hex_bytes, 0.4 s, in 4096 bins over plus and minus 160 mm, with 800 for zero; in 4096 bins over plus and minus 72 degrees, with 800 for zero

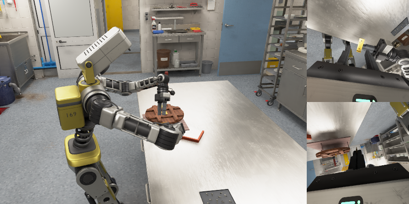R 22 776 1253, -46 52 72, -86 -6 -50, 1. L 39 695 1334, -6 87 -48, 45 -41 -79, 45. Base. Camera 926, -1 42 91, 100 1 0

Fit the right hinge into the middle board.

7367B08A180A751A88FAD800800800800800800982800800800
